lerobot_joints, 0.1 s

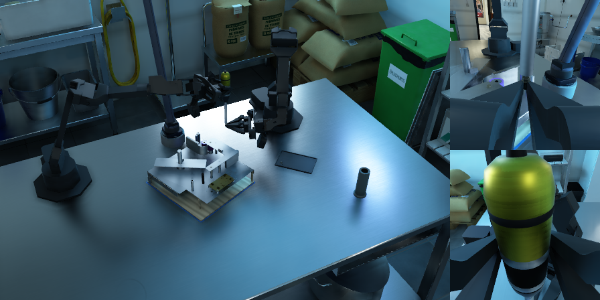R joints 70 22 67 52 33 124, 194 162 325, -12 94 -32, 99 13 0, 34. L joints 29 5 139 88 83 36, 200 163 154, -43 -89 -13, -90 44 -1, 3. Camera 1635 -504 1308, -71 32 -63, 42 91 -1
{"right_j1.pos": 70.3, "right_j2.pos": 22.2, "right_j3.pos": 66.5, "right_j4.pos": 51.8, "right_j5.pos": 33.1, "right_j6.pos": 123.7, "right_grip.pos": 52, "left_j1.pos": 28.7, "left_j2.pos": 4.6, "left_j3.pos": 139.2, "left_j4.pos": 87.9, "left_j5.pos": 82.6, "left_j6.pos": 36.1, "left_grip.pos": 4}

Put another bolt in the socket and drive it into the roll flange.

{"right_j1.pos": 70.3, "right_j2.pos": 22.2, "right_j3.pos": 66.5, "right_j4.pos": 51.8, "right_j5.pos": 33.1, "right_j6.pos": 123.7, "right_grip.pos": 44, "left_j1.pos": 28.7, "left_j2.pos": 4.0, "left_j3.pos": 139.2, "left_j4.pos": 87.8, "left_j5.pos": 82.6, "left_j6.pos": 36.8, "left_grip.pos": 3}
